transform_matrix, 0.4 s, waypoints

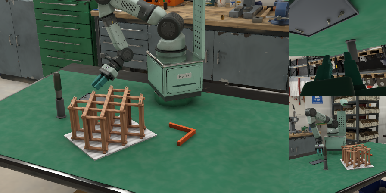R 378 -118 91, 79 22 -58, -27 96 -1, 25. Camera 739 1894 896, -27 -88 -40, -95 31 -3
matrix: -0.553 -0.274 0.786 0.378 -0.170 0.961 0.216 -0.118 -0.815 -0.014 -0.579 0.091; gripper: 0.025

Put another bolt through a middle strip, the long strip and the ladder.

matrix: -0.511 -0.014 0.860 0.379 -0.008 1.000 0.011 -0.122 -0.860 -0.001 -0.511 0.034
